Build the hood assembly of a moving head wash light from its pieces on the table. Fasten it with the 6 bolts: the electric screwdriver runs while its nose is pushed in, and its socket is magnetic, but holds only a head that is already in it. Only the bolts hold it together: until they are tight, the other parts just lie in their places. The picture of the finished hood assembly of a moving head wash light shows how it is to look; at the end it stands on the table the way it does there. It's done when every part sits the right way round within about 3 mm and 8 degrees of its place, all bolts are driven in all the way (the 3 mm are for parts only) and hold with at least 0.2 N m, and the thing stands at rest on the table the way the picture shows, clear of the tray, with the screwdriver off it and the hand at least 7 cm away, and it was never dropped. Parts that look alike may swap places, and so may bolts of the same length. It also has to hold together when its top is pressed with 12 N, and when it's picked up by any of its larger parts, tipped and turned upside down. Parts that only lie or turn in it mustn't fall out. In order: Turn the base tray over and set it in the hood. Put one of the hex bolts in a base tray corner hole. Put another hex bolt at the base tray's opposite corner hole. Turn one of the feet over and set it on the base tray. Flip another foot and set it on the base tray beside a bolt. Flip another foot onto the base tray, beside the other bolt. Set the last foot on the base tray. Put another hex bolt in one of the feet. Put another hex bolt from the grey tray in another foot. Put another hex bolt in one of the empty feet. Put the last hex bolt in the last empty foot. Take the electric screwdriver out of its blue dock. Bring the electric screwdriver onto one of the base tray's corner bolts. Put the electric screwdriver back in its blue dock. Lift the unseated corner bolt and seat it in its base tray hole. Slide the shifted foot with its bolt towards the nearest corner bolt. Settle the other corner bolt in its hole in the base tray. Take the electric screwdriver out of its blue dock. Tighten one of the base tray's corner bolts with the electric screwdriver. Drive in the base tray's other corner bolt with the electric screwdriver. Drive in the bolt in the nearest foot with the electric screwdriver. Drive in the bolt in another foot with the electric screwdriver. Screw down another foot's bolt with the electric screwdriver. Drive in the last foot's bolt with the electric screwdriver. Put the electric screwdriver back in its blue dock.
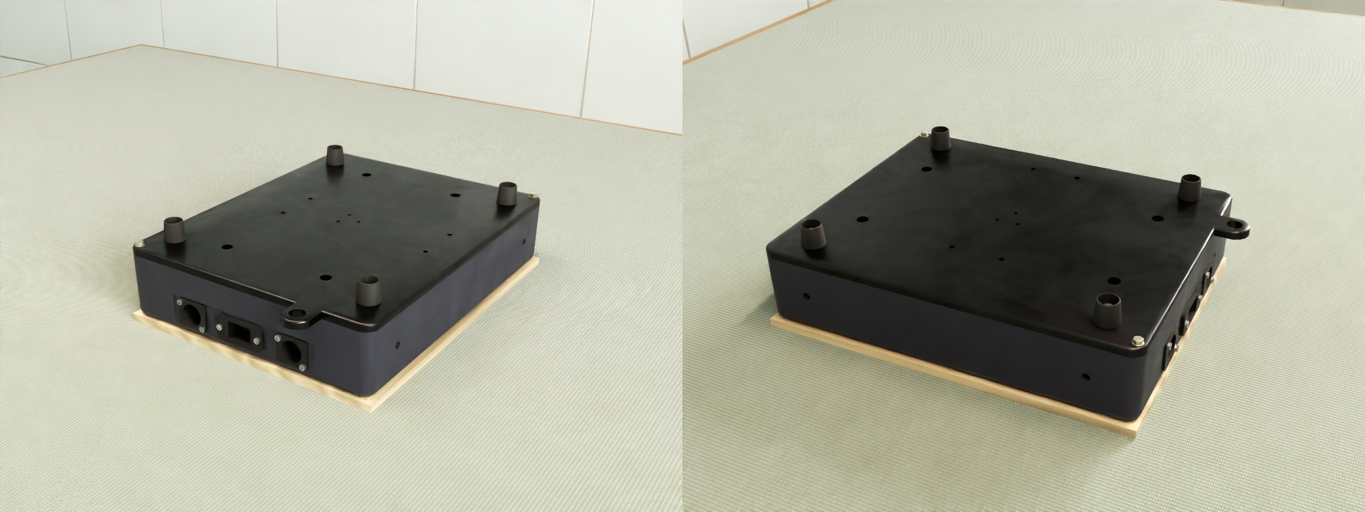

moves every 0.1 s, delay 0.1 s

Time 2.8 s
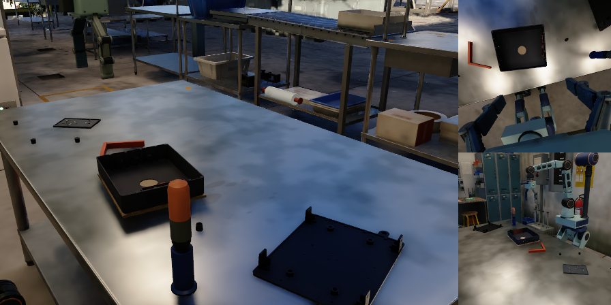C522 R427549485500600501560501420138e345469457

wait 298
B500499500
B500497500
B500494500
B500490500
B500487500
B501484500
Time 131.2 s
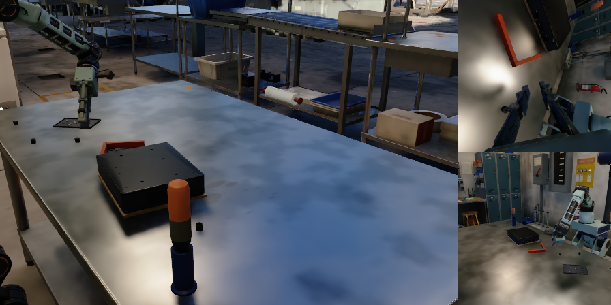C522 R382609587505567426507426433028e335520576

R488507524518523502500
R489507525518523501500
R490507526518523500500
R489509526517522498500
R489508527518523497500
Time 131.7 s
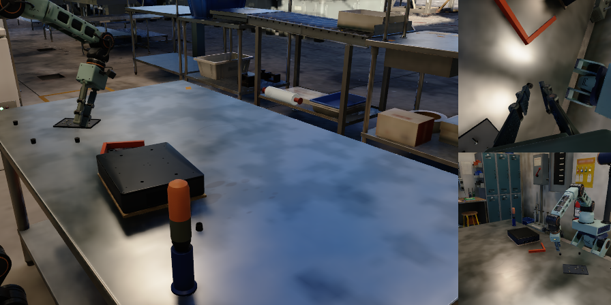C522 R375613601478587456476452416028e343517569

R489508526518523496500
R490509525517523494500
R489510526516523493500
R489509525515522492500
R491508522514519492500
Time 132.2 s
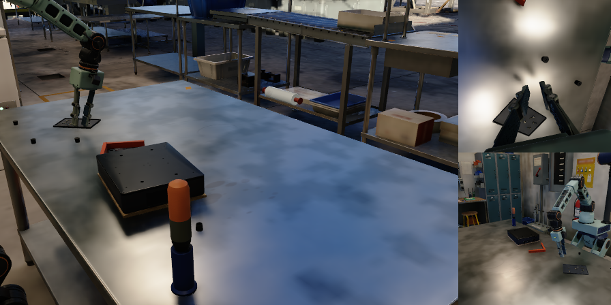C522 R369618615477597496438482424028e341504561

R493508519512516493500
R496506514508512495500
R497504509505508496500
R498501504
R499501501501501499500
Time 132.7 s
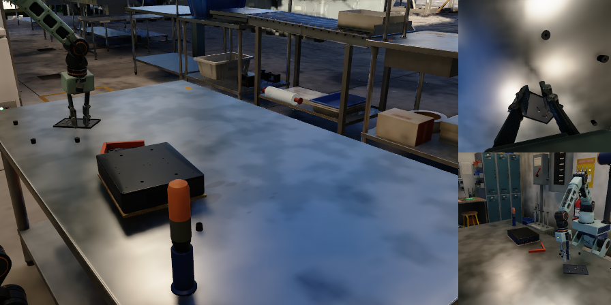C522 R366622623489598516421501439028e335497558

hold
R500500500
hold
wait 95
R500499500500498500500
R500498501500495500500
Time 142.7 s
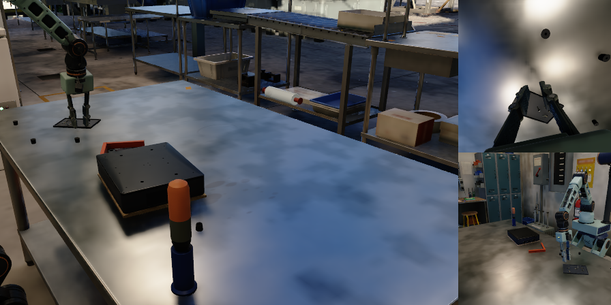C522 R366622623489598516420502439028e335497558

R500496503499490499500
R499495505499485499500
R498493507499479499500
R499492507498475499500
R500492508498473498500
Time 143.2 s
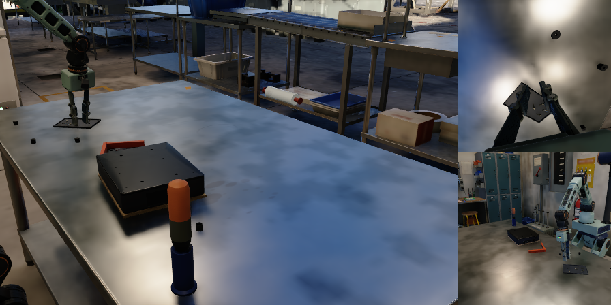C522 R365620625488598513433502426028e336498559

R500493509499472498500
R500495509499472498500
R500495509500472498500
R499495509500472498500
R500495508500472498500
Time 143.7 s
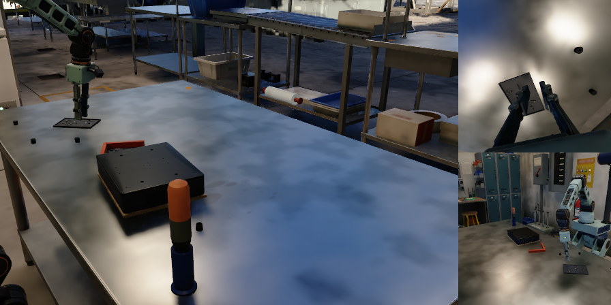C522 R365616630487599503485501401028e338503562

R500497508500472498500
R500498508500472498500e504508504
R500498509501472497500
R501499509501472498500
R500499509501472498500
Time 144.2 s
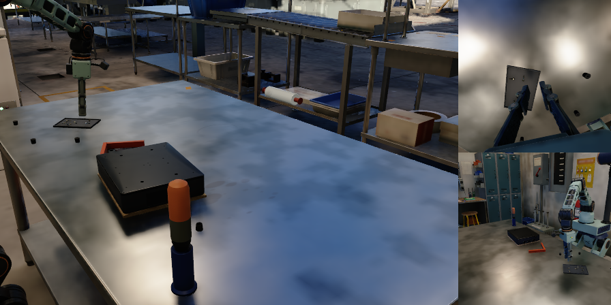C522 R366614635491600497538501408028e339507565

R500500508501472498500
R499501509502472498500
R500502509502472498500
R501502509502471499500
R501502510502472499500
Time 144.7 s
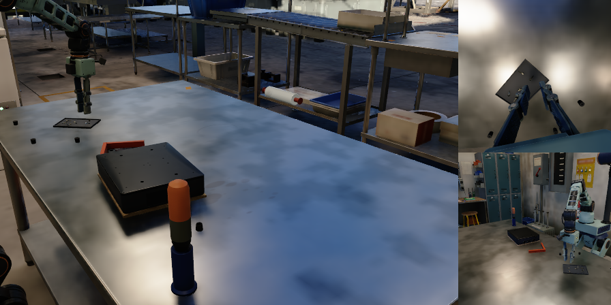C522 R366614639496600496580501440028e340511567

R501503510502472499500
R499504509502472499500
R500507508502473499500
R500509508503476500500
R500510507502481500500
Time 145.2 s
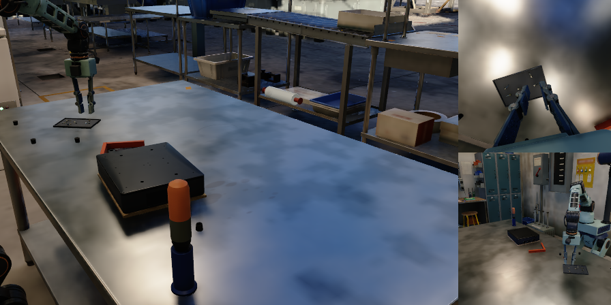C522 R366616645499600498599501490028e341514569

R499510505501486500500
R499509504501491500500
R500508502501495500500
R500505500
hold
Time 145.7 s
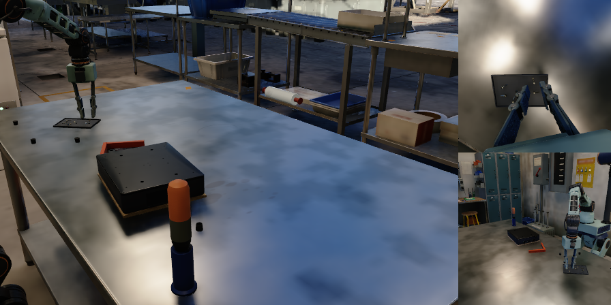C522 R366621647499600500599501514028e343517569

hold
hold
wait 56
R500500500500500500485
R500501500
R500503499500501500500
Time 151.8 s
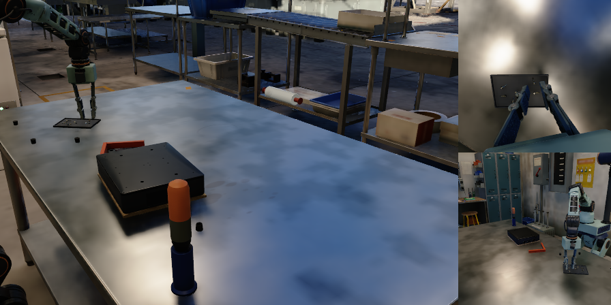C522 R366622647499600500599501514026e343518569

R500505499
R500505499500501500500
R500505499
R500504500
R500504500
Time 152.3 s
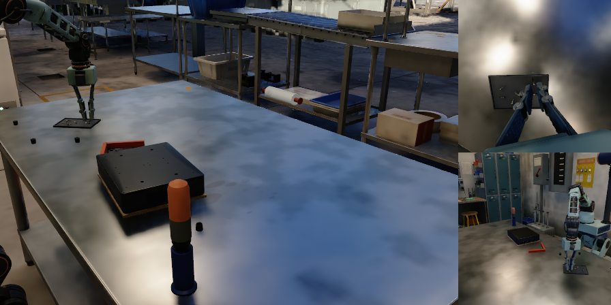C522 R366624647499600500599501513013e344518570

R500503500
R500503500
R500502500
R500502500
R501502500
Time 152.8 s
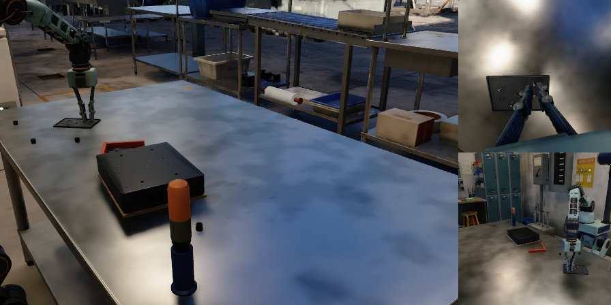C522 R366626647499600500599501513013e344519570

R501503500
R500500500
hold
hold
hold
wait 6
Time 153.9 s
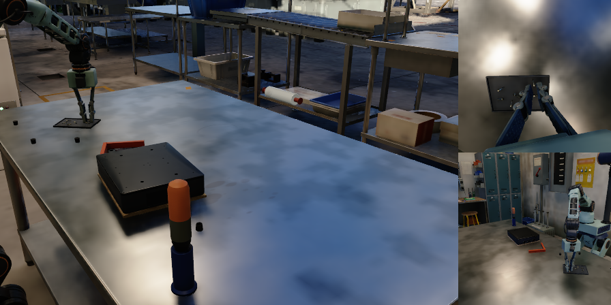C522 R366626647499600500599501513013e344519570

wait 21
R500500500500500500487
hold
hold
hold
hold
hold
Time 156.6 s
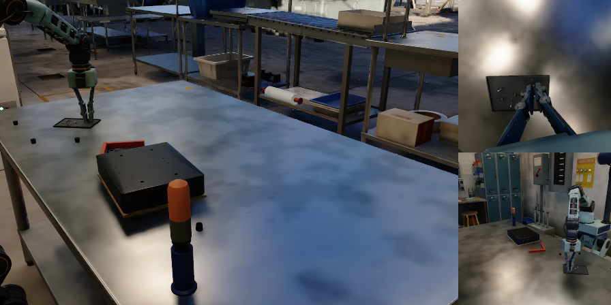C522 R366626647499600500599501513006e344519570

hold
R500498500
R500495500
R503490496499499500500
R507486492496499500500
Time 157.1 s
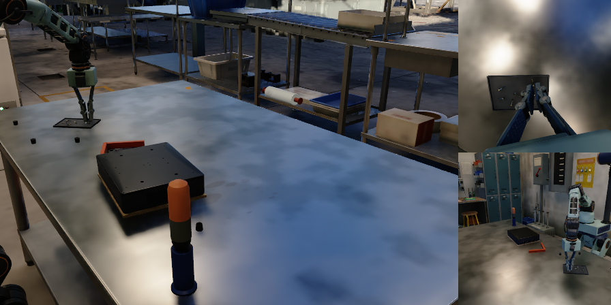C522 R366624647499600500599501513006e344519570

R514484484493498499500
R520484477490496499500
R527485470487495498500
R532487465485495498500
R534490462483495497500
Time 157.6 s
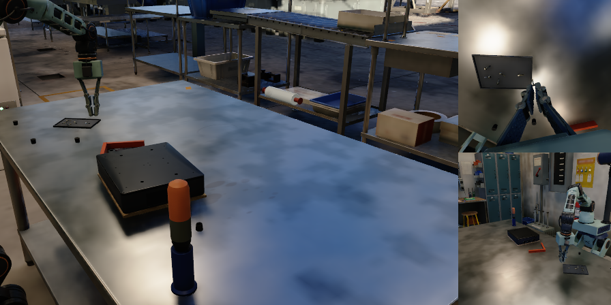C522 R377616635502599483598501519006e345518569

R535490462483494497500
R535489463483494496500
R536489463483494495500
R536490463483493495500
R535492463483493495500
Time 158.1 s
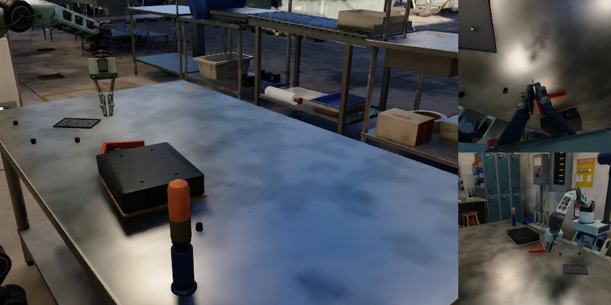C522 R396610615511589455596502529006e347525571

R535493462483494494500
R534494463484494494500
R534493463484494494500
R534493463484494494500
R533493464484493493500
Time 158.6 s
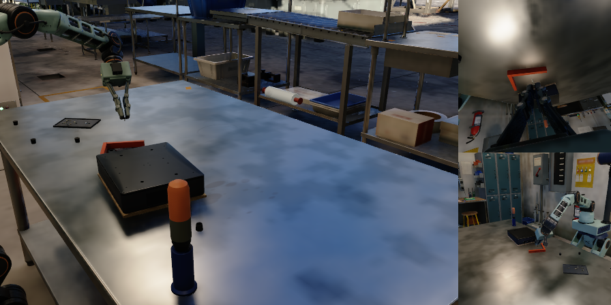C522 R415605595526570433592503539006e350530571

R534492463484493492500
R533493463485494492500
R534494461485494492500e507502496
R535495461485493492500
R536496462485493491500
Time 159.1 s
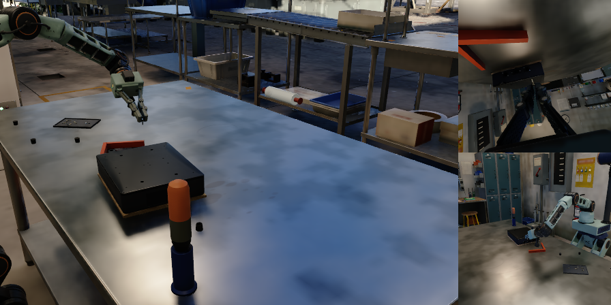C522 R434602574543543420587504549006e352531570

R533499465486494492500
R530501468488494493500
R523503475491495494500
R516506484494497495500
R509507491496498497500
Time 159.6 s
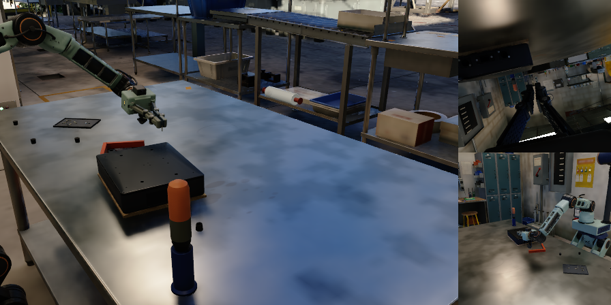C522 R450601558555518418583504556006e355536569

R504506496
hold
hold
hold
R500501500
hold
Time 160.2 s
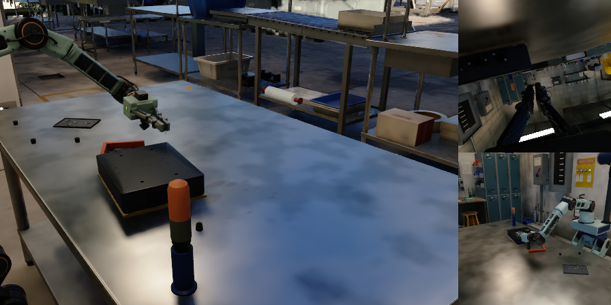C522 R451604556556515419582504557006e356540569

hold
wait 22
R499502501
R499505501
R499506501
R500505500
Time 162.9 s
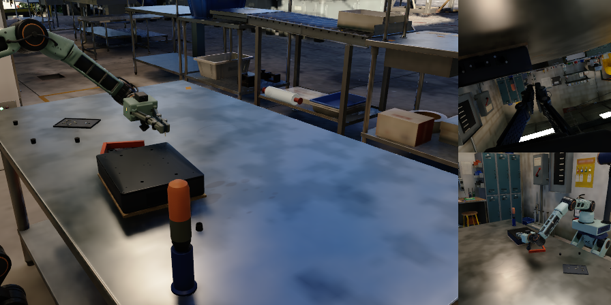C522 R451605556556515418582504557006e356541569

R500504500
R500505500
R499506501
R499506501
R500504501
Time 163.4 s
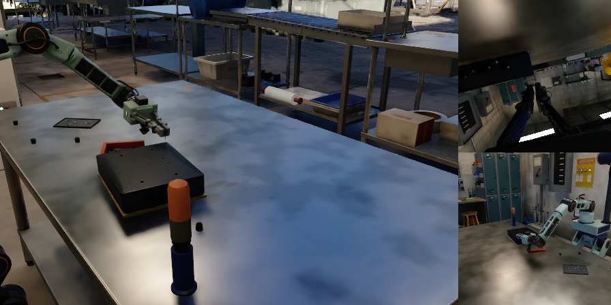C522 R451608556556515418582504557006e357543570

R500502500
R500501499
R500502500
hold
R500502500
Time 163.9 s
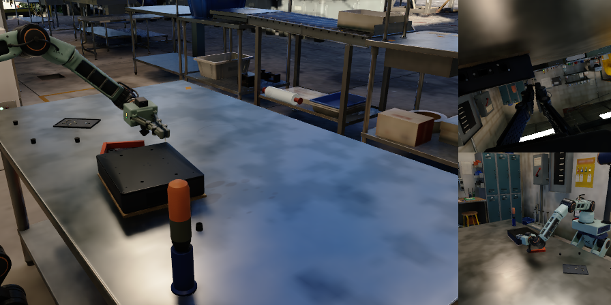C522 R451609557556515419582504557006e357544570

R500502499
R500502499
R500502500
R500503500
R500500500
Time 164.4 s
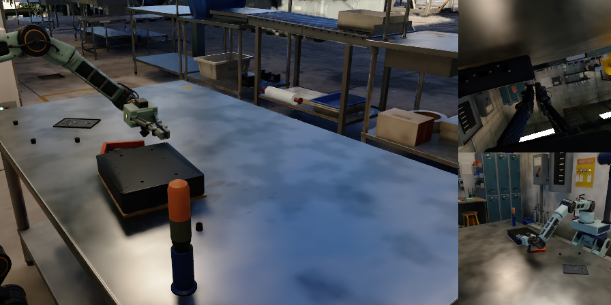C522 R451610556556515418582504557006e357545570

hold
hold
hold
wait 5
R500501501
hold
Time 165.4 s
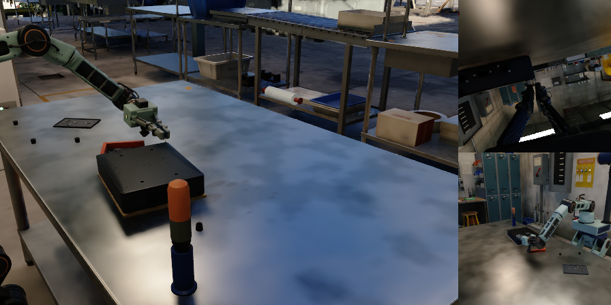C522 R451610556556515419582504557006e357545570

R500502500
hold
R500501499
R501500499
hold
R502500500
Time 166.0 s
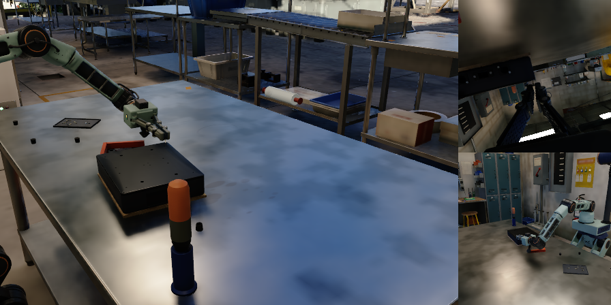C522 R451610556556515419582504557006e357545570

R502500501
hold
R501500502
hold
R500500502
hold
R499500502
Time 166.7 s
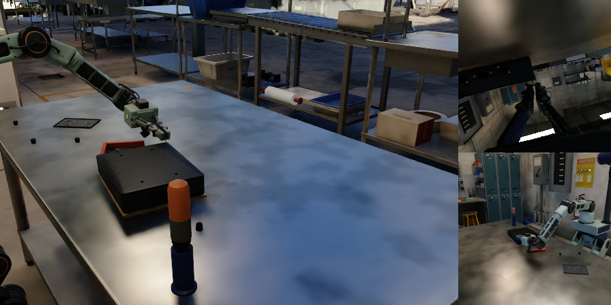C522 R451610556556515418582504557006e357546570

hold
R498500501
hold
R499500500
R500500499
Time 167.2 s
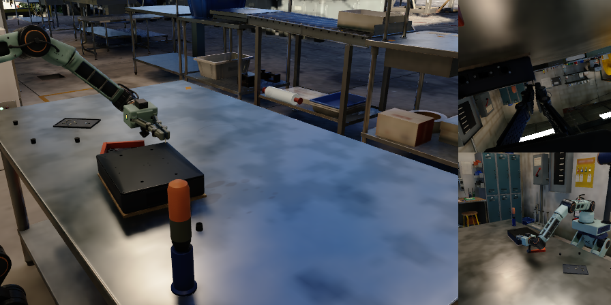C522 R451610556556515419582504557006e357545570

hold
hold
R501500501
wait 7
R500501501
R500502501
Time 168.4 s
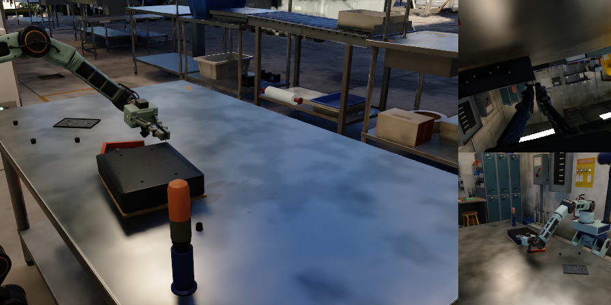C522 R451610557556515418582504557006e357545570

hold
R500501500500500500514
R500500500500500500506
R500500500
hold
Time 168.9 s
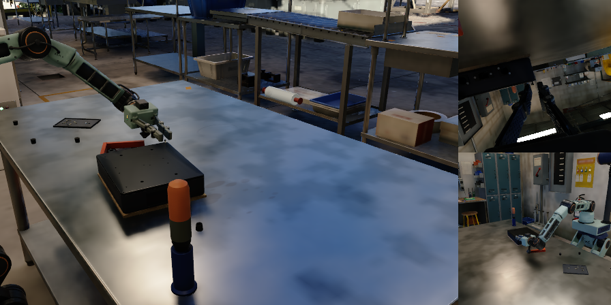C522 R451611557556515418582504557017e357546570

hold
hold
hold
R500498500
R500497500
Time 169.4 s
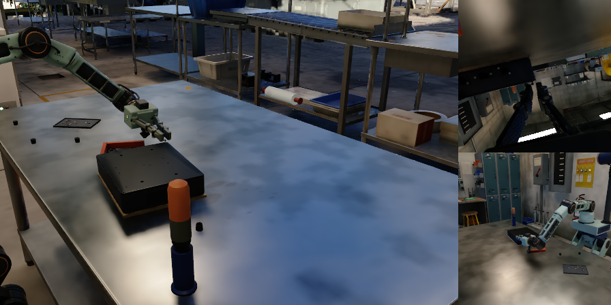C522 R451611557556515418582504557012e357546570

R499495501
R497493502500500500516
R495490505
R493488507
R492489507
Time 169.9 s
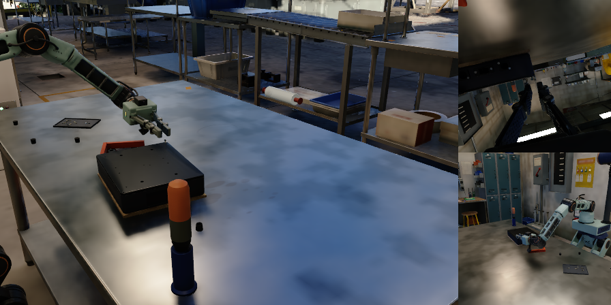C522 R450608558556515418582504557024e356543570

R492491506
R494494504
R496496503
R498498502
hold
